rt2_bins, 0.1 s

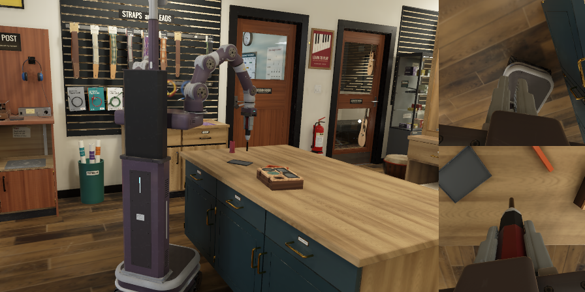R 372 -405 259, 0 0 -100, -57 -82 0, 32. L 461 262 172, 0 0 -100, 17 -99 0, 11. Base. Camera -1693 -920 554, 93 31 -19, 33 -95 3

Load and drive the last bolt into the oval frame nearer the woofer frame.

0 128 127 128 128 128 128 253 128 127 128 128 128 128 226 132 130 134
